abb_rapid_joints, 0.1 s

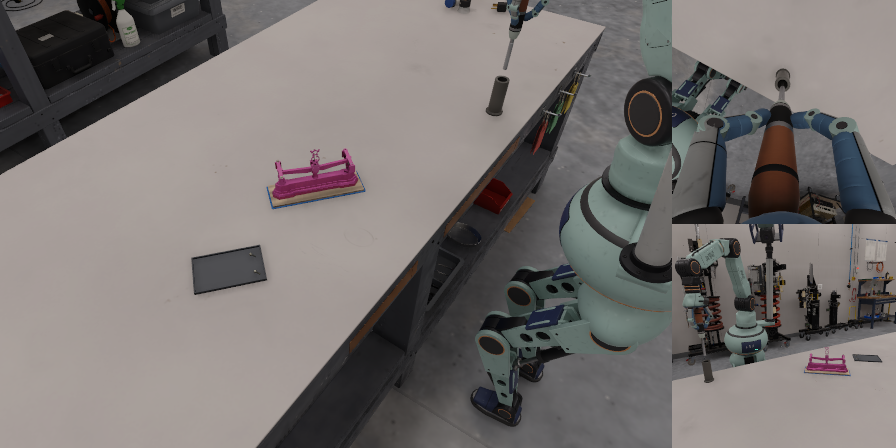R joints 40 17 95 7 61 46, 371 -313 277, 0 0 -100, 2 -100 0, 22, tips 0 -25 144, 14 8 142, -14 8 142. Torso joints 253. Base. Camera -11 951 836, 42 -55 -73, -80 -60 -1
MoveAbsJ [40.4,17.1,95.0,6.5,61.0,45.7], vmax, fine, tool0;
g_MoveTo 22.3;
Set_thumb [0.0,-25.0,144.4];
Set_index [14.3,7.9,142.2];
Set_middle [-14.1,7.8,141.9];
Set_torso [253.0];
Set_base [0.0,0.0,0.0];

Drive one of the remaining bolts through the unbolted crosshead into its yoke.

MoveAbsJ [38.5,15.2,97.2,5.6,60.1,40.6], vmax, fine, tool0;
g_MoveTo 7.2;
Set_thumb [0.0,4.0,127.4];
Set_index [-1.8,-8.2,130.1];
Set_middle [6.0,-11.2,124.8];
Set_base [0.0,0.1,0.0];
